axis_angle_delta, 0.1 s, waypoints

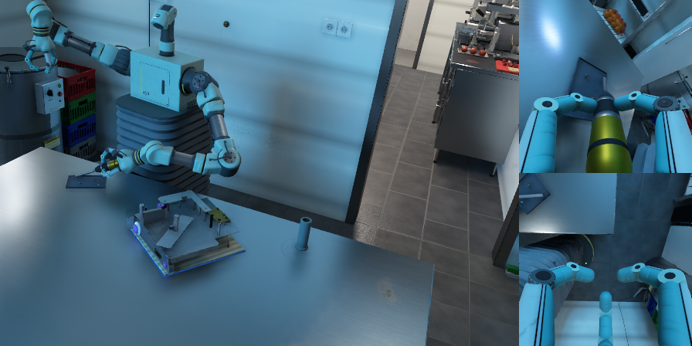R 356 -370 348, 0 0 -100, -34 -94 0, 36, tips 0 -26 133, 23 13 133, -22 13 133. L 442 35 71, 31 -84 -44, -9 -49 87, 28, tips 0 22 132, 16 -12 131, -22 -9 132. Base. Camera 1734 1353 1025, -80 -39 -46, -49 86 11

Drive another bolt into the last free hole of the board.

right position: 0.0 0.0 0.0; rotation: -0.39 0.81 -0.44 0.3; gripper: 3.7; thumb: 0.0 -0.1 0.0; index: 0.1 0.0 0.0; middle: 0.1 -0.1 -0.1
left position: -0.1 -0.7 -0.2; rotation: 0.65 0.74 0.16 0.3; gripper: 1.3; thumb: 0.0 -1.6 -1.1; index: -2.0 1.3 -1.6; middle: 2.4 1.0 -1.7
base: 0.0 0.1 0.0
